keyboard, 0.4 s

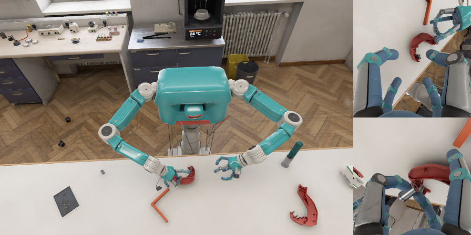R -30 1076 502, 59 81 1, -21 14 97, 12, tips 0 -14 111, 75 0 122, 0 12 111, -76 0 121. L 193 987 505, -70 72 0, -66 -64 -38, 63, tips 0 39 123, 38 0 123, 0 -38 123, -38 0 123. Base. Camera 1930, -3 74 67, 100 4 0

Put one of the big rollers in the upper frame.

R> d65 r6 s6 i8 e9 l7 x12 L> a39 f4 s8 i15 q13 j8 x19 thumb 0 1 2 index 6 0 4 middle 0 -6 4 ring -6 0 4
